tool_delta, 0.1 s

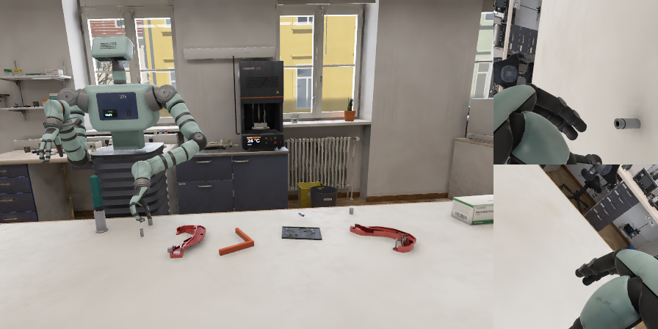R -747 195 1094, 0 100 0, 5 0 -100, 81, tips 13 -10 103, 18 89 104, 3 89 105. L -412 438 1059, 42 89 -17, 36 1 93, 27, tips 13 -19 104, 17 -58 105, 3 -59 105. Base. Camera 515, -1 22 98, 100 3 0

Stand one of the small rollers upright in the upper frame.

R500500500500500500500 L495503505498518494483t501485497i500510498m500505499 B500500500
